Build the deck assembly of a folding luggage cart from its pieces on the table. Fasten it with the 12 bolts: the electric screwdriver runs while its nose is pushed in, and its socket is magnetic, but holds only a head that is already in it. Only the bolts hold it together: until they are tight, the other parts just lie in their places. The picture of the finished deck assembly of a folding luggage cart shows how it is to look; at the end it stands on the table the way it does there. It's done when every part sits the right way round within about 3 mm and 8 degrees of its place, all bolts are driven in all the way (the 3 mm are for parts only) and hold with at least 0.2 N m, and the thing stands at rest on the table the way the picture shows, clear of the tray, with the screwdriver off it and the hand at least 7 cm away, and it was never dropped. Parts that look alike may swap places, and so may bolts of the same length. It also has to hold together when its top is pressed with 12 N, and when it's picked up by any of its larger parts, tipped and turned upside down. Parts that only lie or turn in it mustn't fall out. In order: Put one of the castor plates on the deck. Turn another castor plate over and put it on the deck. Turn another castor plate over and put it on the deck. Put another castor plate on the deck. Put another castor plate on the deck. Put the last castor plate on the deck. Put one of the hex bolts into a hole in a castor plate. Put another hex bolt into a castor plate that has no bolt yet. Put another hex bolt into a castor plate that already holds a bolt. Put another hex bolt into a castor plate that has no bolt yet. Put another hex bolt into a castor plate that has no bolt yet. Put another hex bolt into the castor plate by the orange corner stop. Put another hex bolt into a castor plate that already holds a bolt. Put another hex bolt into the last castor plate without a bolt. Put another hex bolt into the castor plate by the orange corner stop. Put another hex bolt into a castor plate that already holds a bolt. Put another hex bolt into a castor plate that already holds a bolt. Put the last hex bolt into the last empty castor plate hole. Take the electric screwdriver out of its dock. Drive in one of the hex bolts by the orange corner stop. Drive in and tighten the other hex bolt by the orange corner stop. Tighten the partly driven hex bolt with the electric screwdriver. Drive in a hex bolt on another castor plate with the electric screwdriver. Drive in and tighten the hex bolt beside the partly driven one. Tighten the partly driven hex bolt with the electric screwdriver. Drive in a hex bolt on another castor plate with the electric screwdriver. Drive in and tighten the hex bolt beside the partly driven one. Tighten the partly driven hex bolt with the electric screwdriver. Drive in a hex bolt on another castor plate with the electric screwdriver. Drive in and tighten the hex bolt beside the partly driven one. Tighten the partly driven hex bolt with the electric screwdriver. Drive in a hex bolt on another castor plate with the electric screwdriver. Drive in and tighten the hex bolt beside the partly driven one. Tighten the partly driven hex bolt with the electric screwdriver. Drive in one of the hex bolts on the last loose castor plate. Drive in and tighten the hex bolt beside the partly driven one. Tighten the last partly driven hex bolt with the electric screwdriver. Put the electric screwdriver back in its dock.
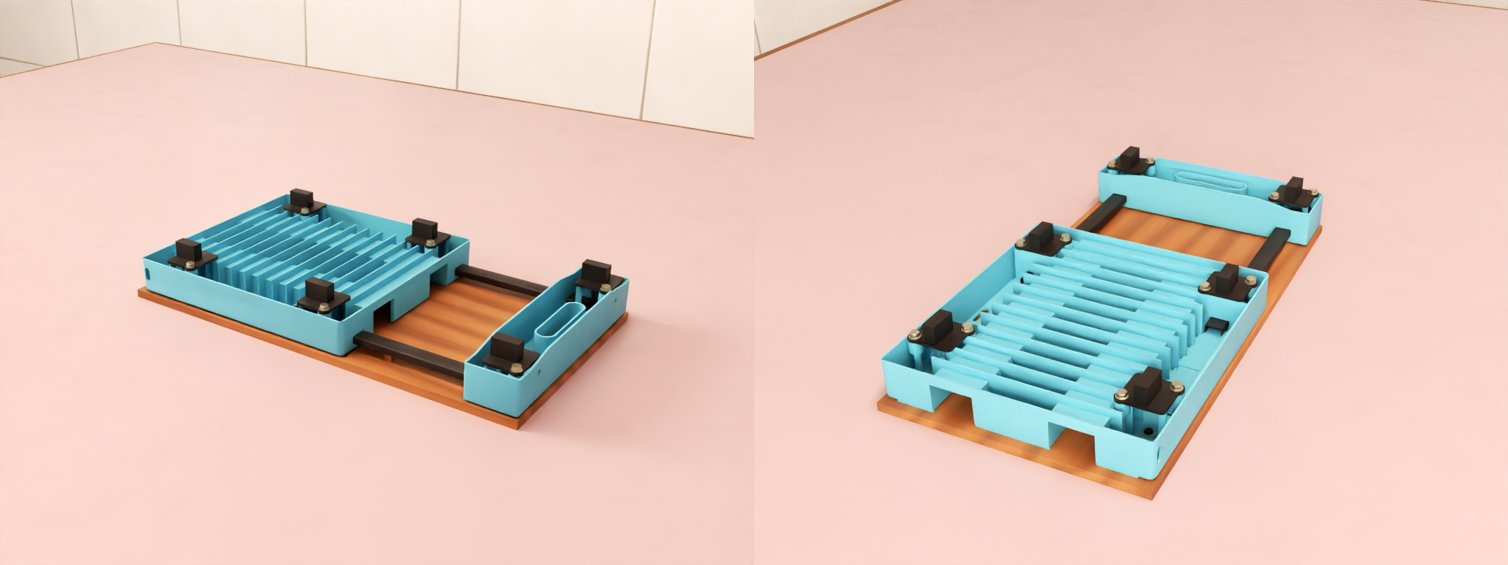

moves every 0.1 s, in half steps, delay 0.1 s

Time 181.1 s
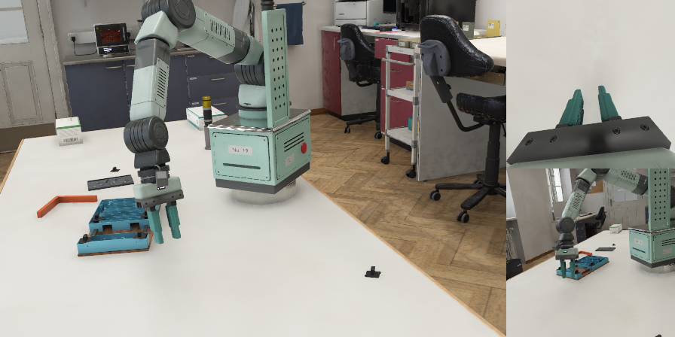C518 R443634528514597479416500445029e444516594

R597500473492478493500
R597500474492478493500
R600502478492478493500
R601502480493478491500
R602502483493478491500e512518481
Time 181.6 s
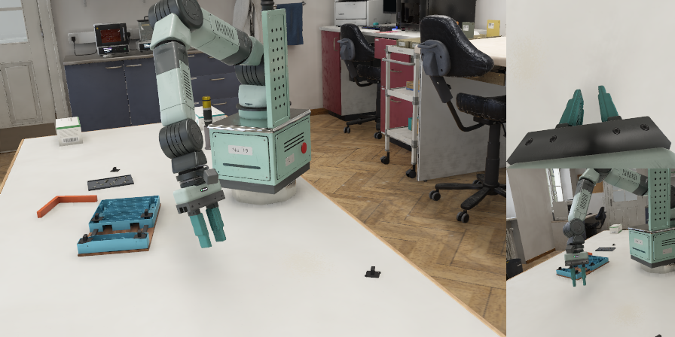C518 R469634521525594476429500429029e449518589

R599502484493480491500
R600502487493478491500
R601504489493478491500
R602506494493478491500
R602508498494478489500
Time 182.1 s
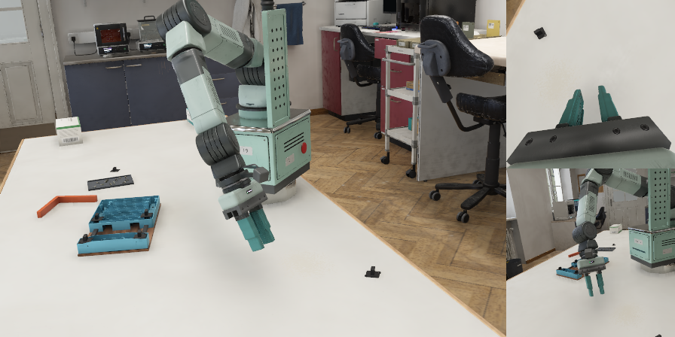C518 R496635516537590476445501416029e454523583

R604510499494478489500
R602512503496478490500
R602514504496478490500
R594514508496480490500e520542478
R586516511497480490500
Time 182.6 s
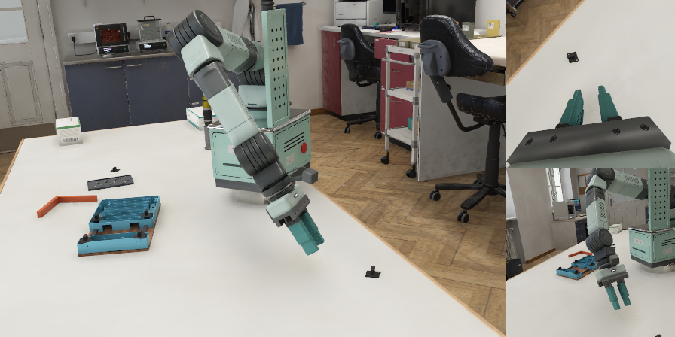C518 R523638516550585481463501407029e460531576

R568512508497484492500
R547508506498490495500
R523504503499496497500
hold
hold
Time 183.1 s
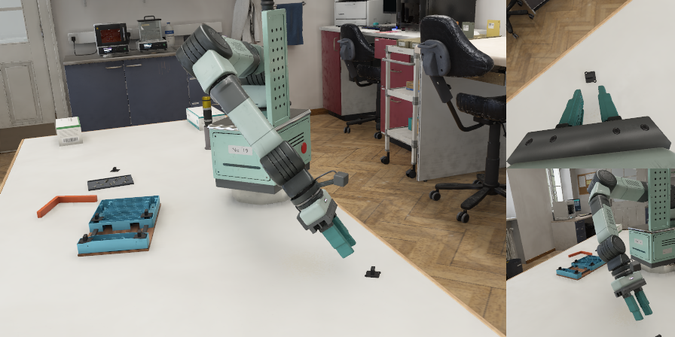C518 R538640518557581485474500403029e465539572

R500500500
hold
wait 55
R507504499
R514508497
R526516495500502500500
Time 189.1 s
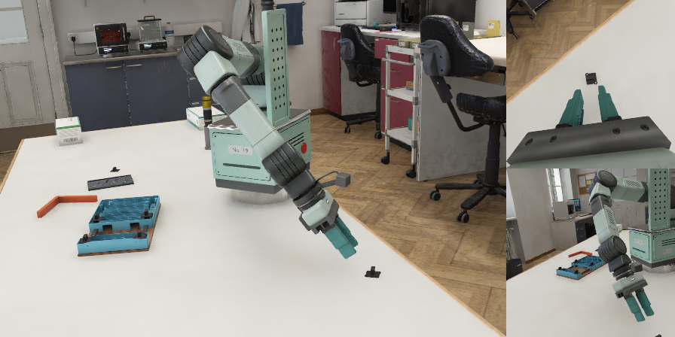C518 R540641518557581485475501403029e465539572

R536522491
R542526491500502500500
R538526492500504500500
R531522493
R522518494
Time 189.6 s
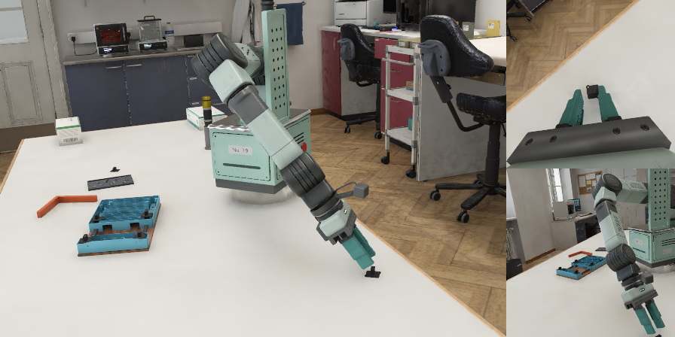C518 R549647516556581484472501404029e473544569

R511514494
R508512497
R505510498
R504506500
hold
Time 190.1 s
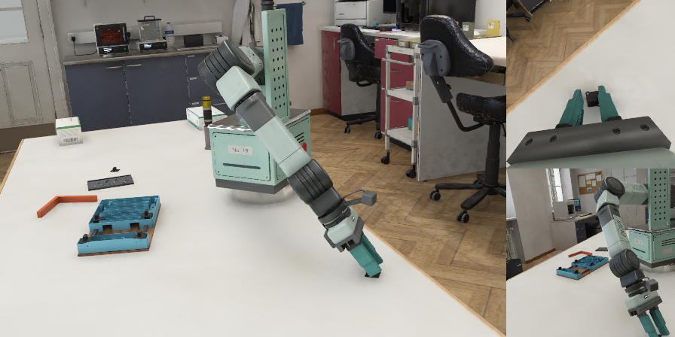C518 R552650515556581484472501404029e477547567

hold
R500500500500500500479
hold
hold
hold
hold
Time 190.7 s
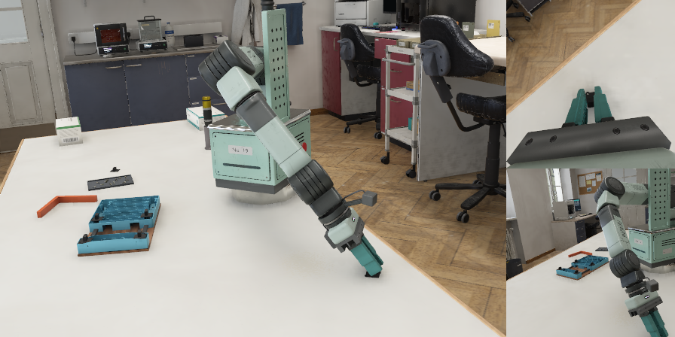C518 R552650515556581484472500404017e477547567

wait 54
R500498500
R498494499
R498488499
R490482498
R475474498
R454468496500498500500
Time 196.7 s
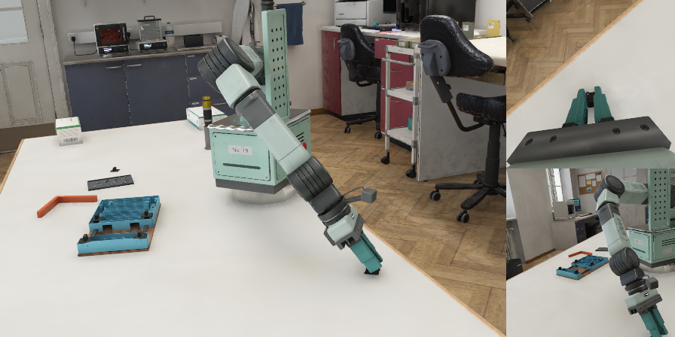C518 R551648515556581484472500404016e476545568

R431464496500496500500
R411464496500496500500e427484526
R403466500500496500500
R402470503500496500500
R399472504500496500500
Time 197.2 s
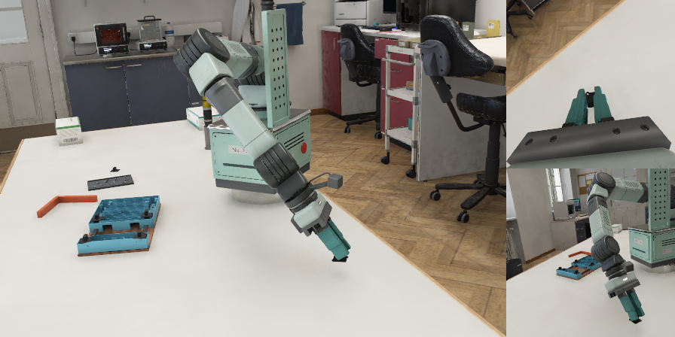C518 R532639514557581485474500403016e461540574

R399474509503494499500
R397478514e431496543
R399482520500496500500
R400486522500496500500
R399486526500494500500
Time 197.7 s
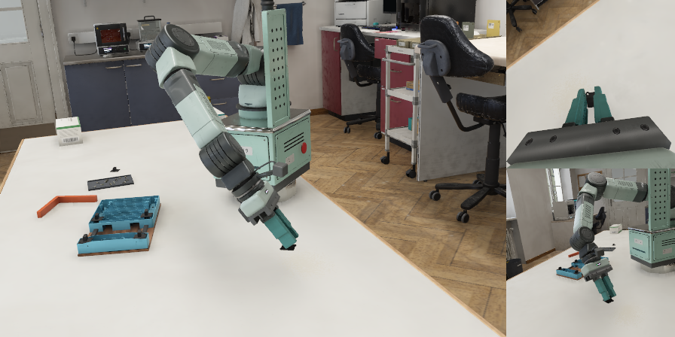C518 R505633517557581487478500402016e443537585

R402488529500494500500
R407490533500494500500e447500550
R404492541
R404494545502496501500
R409496549502494501500
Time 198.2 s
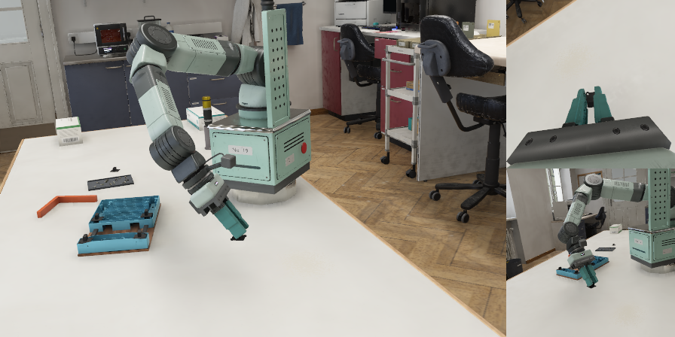C518 R479630526558581490483500402016e429537598

R407498553500494500500e457504558
R412500557500494500500
R415500561500494500500
R421500563502494501500
R421500567
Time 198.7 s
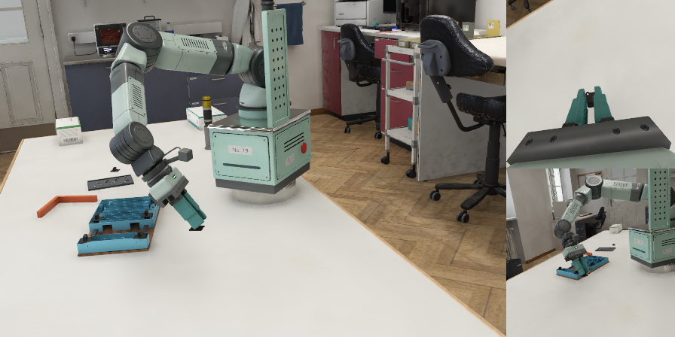C518 R455629541558581493488500401016e419536613

R423500572500496500500e470502563
R426500576500494500500
R430500582501492498500
R434500583
R440502586502494501500
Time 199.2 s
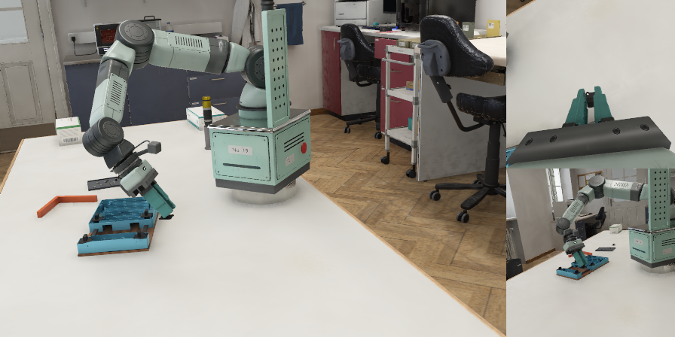C518 R436629560559581496492500400016e412535630

R445504588502494501500e486496566
R449506594500494500500
R455506596500494500500
R461506596502494501500
R466508601500494500500
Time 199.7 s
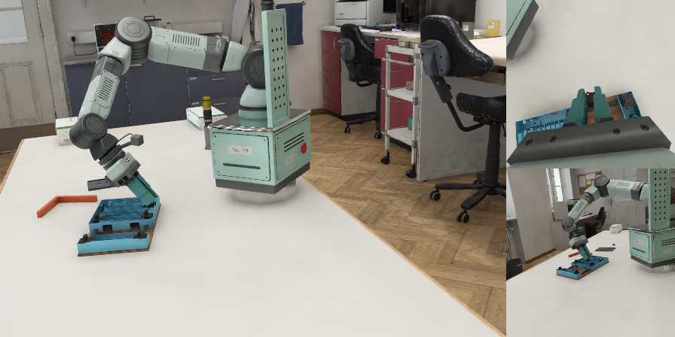C518 R422630585559581499497500400016e409534647

R474510602500492500500e500496569
R478512601500492500500
R486514600502494501500
R489516597502494501500
R494516588501494498500
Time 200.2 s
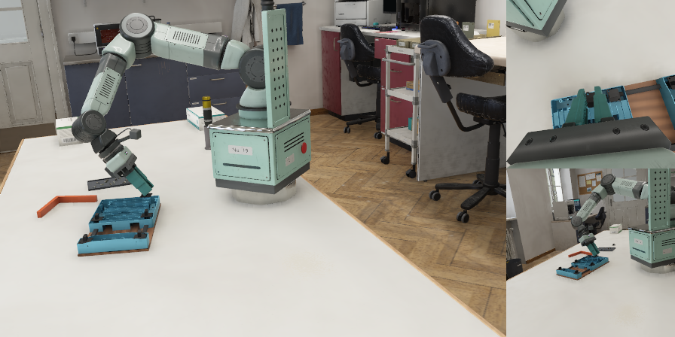C518 R415633612559581502503500400016e409531665

R497516572501496498500
R501516546500496500500
R501514520e500510515
R501510507
R499506502
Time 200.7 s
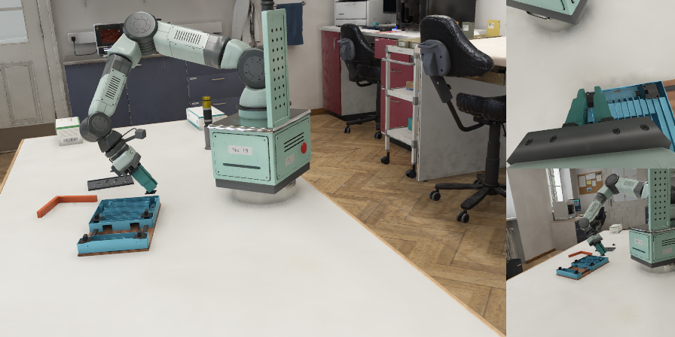C518 R415637627559581504507500400016e410532674

R500502500
hold
hold
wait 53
R500502500
R500504500
